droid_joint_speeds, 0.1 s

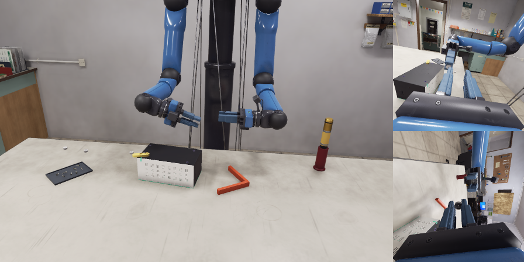R joints 8 10 81 72 -101 -5, 482 -64 185, -3 95 -32, -5 32 95, 17. L joints 7 4 78 89 -96 82, 451 35 202, 0 -100 1, -100 0 0, 27. Torso joints 735. Base. Camera 1563 54 609, -91 -10 -39, -11 99 1

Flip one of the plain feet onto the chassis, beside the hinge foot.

[0.03, 0.40, 0.05, -1.24, -0.33, -0.14, 0.88, 0.00, -0.01, 0.01, 0.00, 0.00, 0.00, 0.71, 0.000, 0.000, 0.000, 0.00]
